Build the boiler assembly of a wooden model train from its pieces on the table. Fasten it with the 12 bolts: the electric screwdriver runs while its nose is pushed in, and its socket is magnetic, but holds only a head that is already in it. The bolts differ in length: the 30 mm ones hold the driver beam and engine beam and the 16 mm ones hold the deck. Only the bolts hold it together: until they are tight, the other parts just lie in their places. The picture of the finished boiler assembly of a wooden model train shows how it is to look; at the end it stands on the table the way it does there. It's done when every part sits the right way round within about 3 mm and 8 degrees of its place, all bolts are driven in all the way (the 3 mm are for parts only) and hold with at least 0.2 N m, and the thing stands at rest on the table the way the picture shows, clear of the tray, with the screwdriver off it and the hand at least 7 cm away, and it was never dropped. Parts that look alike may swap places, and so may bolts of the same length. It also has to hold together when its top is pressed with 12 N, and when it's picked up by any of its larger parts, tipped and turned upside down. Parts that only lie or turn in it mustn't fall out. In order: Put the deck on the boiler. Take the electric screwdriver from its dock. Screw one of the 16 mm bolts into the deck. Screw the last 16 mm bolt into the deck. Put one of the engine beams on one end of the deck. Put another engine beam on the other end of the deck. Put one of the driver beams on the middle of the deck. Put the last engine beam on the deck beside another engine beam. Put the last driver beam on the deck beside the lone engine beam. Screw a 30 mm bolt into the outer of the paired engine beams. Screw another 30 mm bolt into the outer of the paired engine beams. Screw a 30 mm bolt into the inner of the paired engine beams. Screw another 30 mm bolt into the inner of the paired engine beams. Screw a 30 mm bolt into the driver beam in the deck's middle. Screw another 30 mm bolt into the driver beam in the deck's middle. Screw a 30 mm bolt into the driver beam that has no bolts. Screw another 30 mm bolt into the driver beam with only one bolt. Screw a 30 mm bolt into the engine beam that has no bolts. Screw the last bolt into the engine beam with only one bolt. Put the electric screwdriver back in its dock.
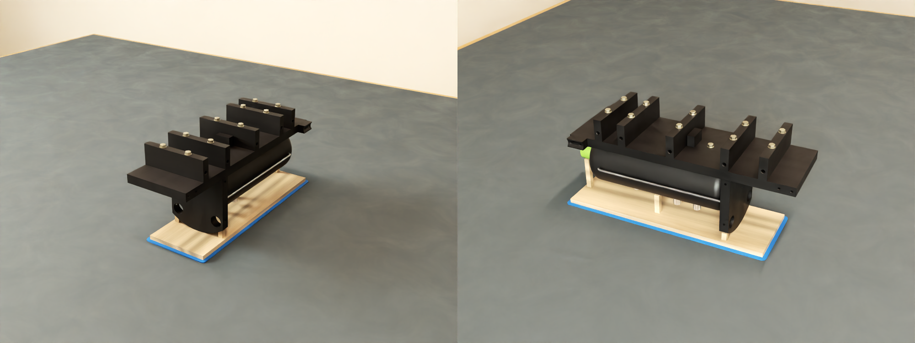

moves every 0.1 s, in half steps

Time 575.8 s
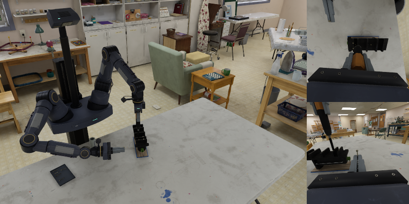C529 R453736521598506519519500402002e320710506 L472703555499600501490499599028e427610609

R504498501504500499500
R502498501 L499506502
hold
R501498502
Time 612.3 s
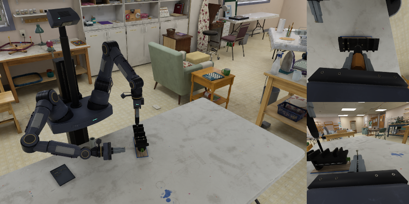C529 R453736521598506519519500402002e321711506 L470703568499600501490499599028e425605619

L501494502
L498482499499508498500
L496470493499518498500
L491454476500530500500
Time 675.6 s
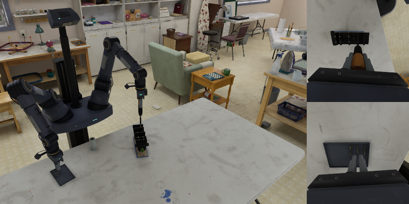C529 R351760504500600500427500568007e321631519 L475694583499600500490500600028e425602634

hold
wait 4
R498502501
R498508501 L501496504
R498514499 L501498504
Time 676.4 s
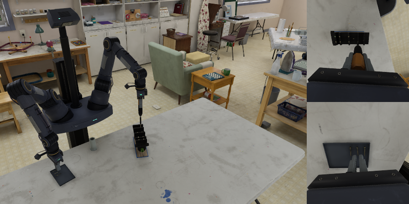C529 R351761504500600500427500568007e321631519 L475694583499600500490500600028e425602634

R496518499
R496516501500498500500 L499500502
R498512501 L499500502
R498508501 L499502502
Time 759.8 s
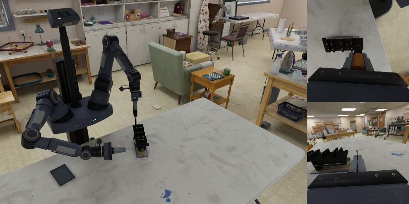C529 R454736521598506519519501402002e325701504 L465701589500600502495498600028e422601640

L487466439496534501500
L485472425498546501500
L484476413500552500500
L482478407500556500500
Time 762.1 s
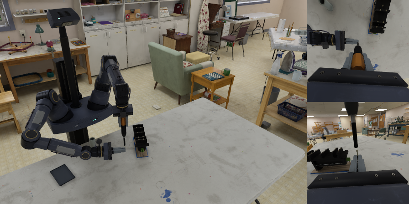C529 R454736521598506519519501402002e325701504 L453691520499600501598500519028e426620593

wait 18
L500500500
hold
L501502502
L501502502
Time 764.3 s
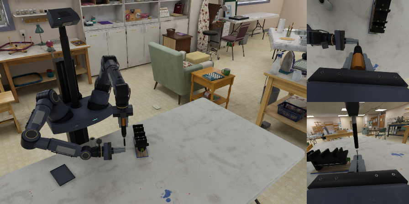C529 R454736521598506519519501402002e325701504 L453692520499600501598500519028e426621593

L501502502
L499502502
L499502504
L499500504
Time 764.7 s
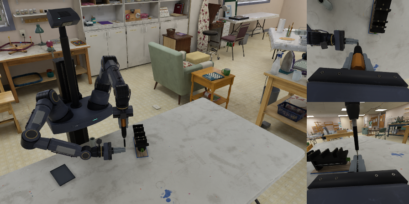C529 R454736521598506519519501402002e325701504 L453693520499600501598500519028e426621593

L499500502
L501500502500488500500
L501498502500466500500
L499498502498440501500
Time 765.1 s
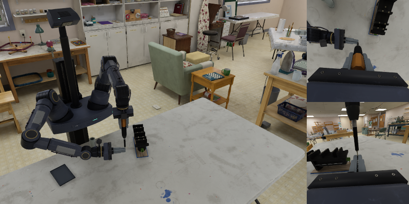C529 R454736521598506519519501402002e325701504 L454693520499600501595500530028e426621592

L497498503498418501500
L499498502500406500500
L499498502500404500500e475504486
L499500504498402501500
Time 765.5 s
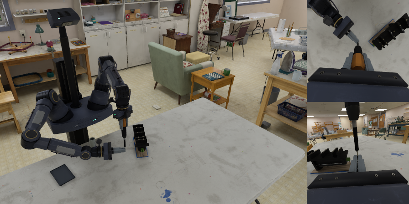C529 R454736521598506519519501402002e325701504 L454693520500600501555500583028e421621591

L497500505498400501500
L499500504500400500500
L499500502500402500500
L499498502498402501500
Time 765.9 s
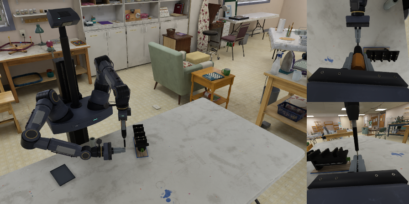C529 R454736521598506519519501402002e325701504 L454693521500600500481500598028e416621589

L499500502500400500500
L499498502500398500500
L499498502498400499500
L499498502498406499500e475512484
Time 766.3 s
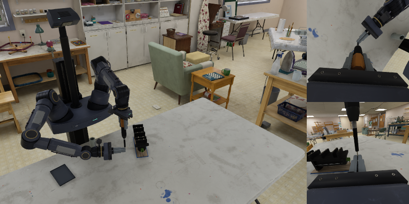C529 R454736521598506519519501402001e325701504 L453694521500600500418500558028e412622587

L499498502500416500500
L499498502500432500500
L499498502499458498500
L499498502499478498500
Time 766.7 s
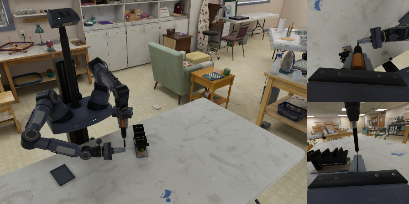C529 R454736521598506519519501402001e325701504 L453694521500600501401500511028e408624584

L501496502
hold
L501494502
R499498502
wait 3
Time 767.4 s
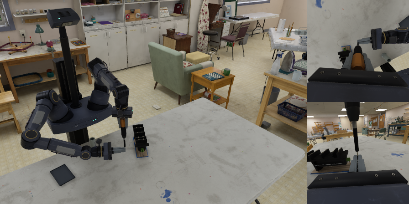C529 R454736521598506519519501402002e325701504 L453693521500600501400500508028e408624584

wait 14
L501498504
L501500504
hold
R501498502500500500514
R499498502500500500507
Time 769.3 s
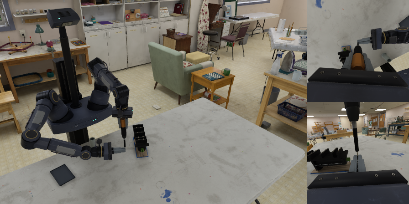C529 R454736521598506519519501402002e325701504 L453694521500600501400500508028e408624584

R499498502
hold
L499498502
hold
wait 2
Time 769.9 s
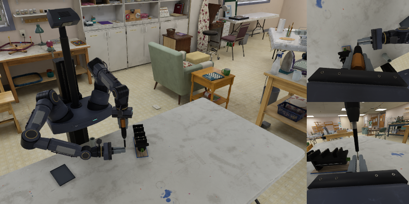C529 R454736521598506519519501402007e325701504 L453694521501600501400501508028e408624584

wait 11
R496498501 L500494506500504500500
R492498500 L502488514500510500500
R482498501 L506482527500520500500
R473496499 L513476544500530500500
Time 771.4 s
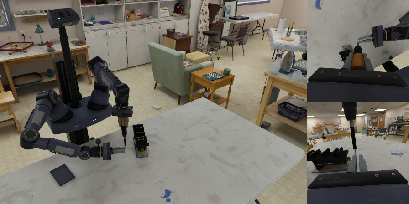C529 R452736520598506519519501402007e323701503 L454692523501600501401501516028e408622587

R465496495 L518474563501538502500
R463498496 L522478579501542502500
R463498496 L525482587500546500500
R468498499 L524484591500546500500
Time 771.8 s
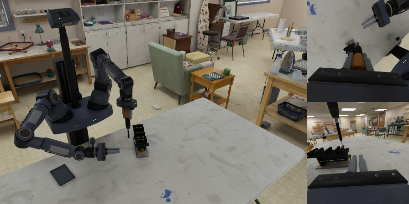C529 R445736519598506519519501402007e316698503 L458688537500600501409500542028e410612600

R477500498 L524488591500544500500
R485500498 L527492594500544500500
R492498500 L527494596500544500500
L529496596502544501500
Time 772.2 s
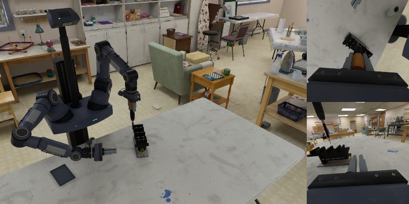C529 R440736518598506519519501402007e313697503 L464687559501600500432501573028e415604617

L529498596502544501500
L527502594500544500500
L523508589500546500500
L520512586500546500500
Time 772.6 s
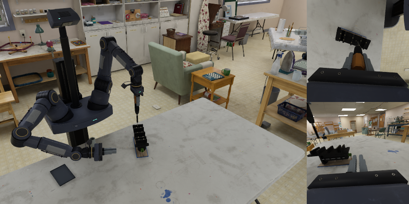C529 R440735518598506519519501402007e313697503 L470688580500600500461500592028e420601634

L519518574500542500500
L515522554502536499500
L509520533502526499500
L502514516500514500500
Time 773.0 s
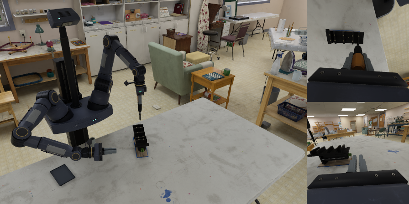C529 R440736518598506519519501402007e313697503 L474693592500600500488500599028e423601642

L500506506500506500500
L497502503
hold
hold
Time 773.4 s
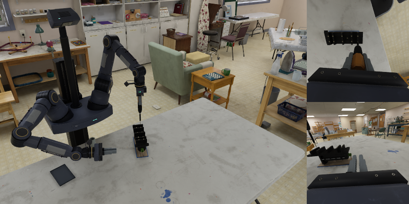C529 R440736518598506519519501402007e313697503 L474694592500600501490499600028e423601642

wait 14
L496498501
L496500501
L499500502
L499500502
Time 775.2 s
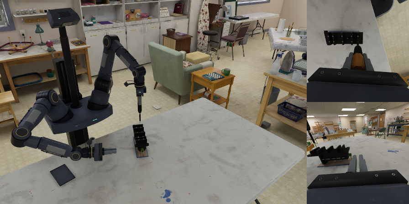C529 R440736518598506519519501402007e313697503 L473695592500600501490499600028e423601642

hold
L498500501
hold
L499502502
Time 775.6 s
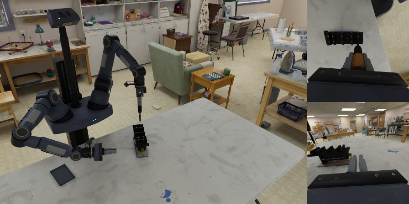C529 R440736518598506519519501402007e313697503 L473695592500600501490499600028e423601642

L499502502
hold
hold
hold
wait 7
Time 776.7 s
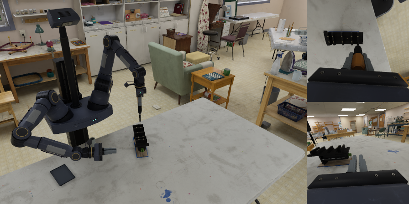C529 R440736518598506519519501402007e313697503 L473696592500600501490499600028e424601642

hold
L498500501
L498504501
L499510502
L499514502
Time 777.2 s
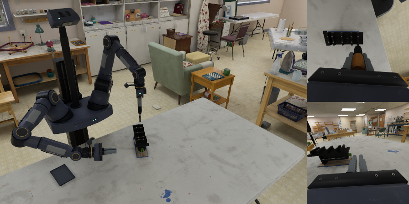C529 R440736518598506519519501402007e313697503 L473697592500600501490499600028e424601641

L496516501
L498512501
L500506500
hold
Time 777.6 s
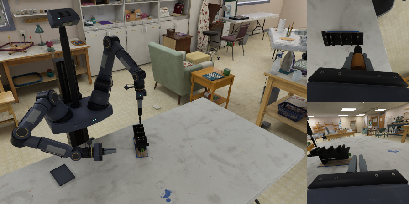C529 R440736518598506519519501402007e313697503 L473701592500600501490499600028e424601638

L498498501
L499498502
hold
hold
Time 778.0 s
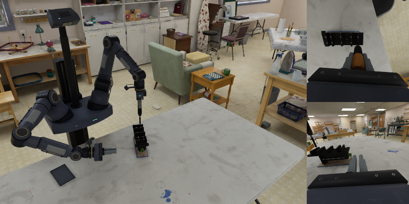C529 R440736518598506519519501402007e313697503 L473701592500600501490499600028e424602638

L498498501
hold
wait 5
L498500501
L498502501
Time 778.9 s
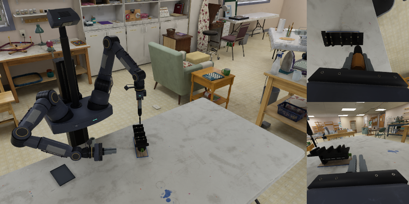C529 R440735518598506519519501402007e313697503 L473701592500600501490499600028e424602638

L500506500
L501508502
L499506502
L499506502
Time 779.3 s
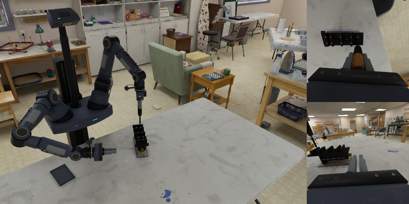C529 R440736518598506519519501402007e313697503 L473702592500600501490499600028e424602637

hold
hold
hold
L498504501
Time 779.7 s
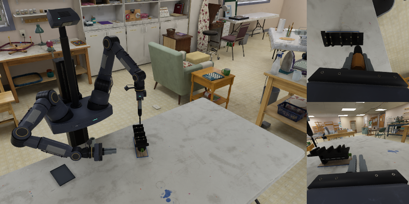C529 R440736518598506519519501402007e313697503 L473702592500600501490499600028e424602637

hold
hold
L499506502
hold
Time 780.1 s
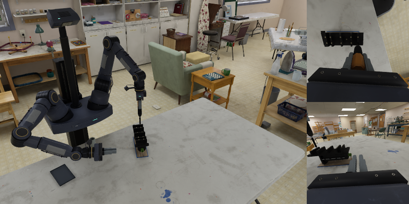C529 R440736518598506519519501402007e313697503 L473702592500600501490499600028e424602637

hold
hold
hold
hold
